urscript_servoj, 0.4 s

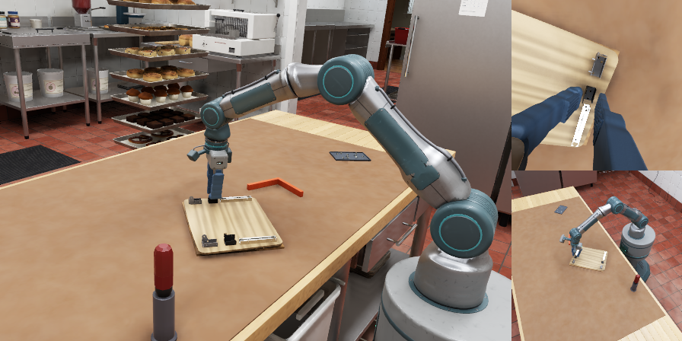R joints -5 44 74 -6 56 136, 717 42 48, 10 -8 -99, 78 -61 13, 25. Torso joints 6. Base. Camera -102 1007 609, 53 -77 -36, -81 -59 7
servoj([-0.0937, 0.7631, 1.2955, -0.0978, 0.9781, 2.3774])
rq_move(184)
set_torso([0.006])
set_base([0.000, 0.000, 0.0000])

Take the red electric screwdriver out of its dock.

servoj([-0.0934, 0.7510, 1.2805, -0.0959, 1.0072, 2.3737])
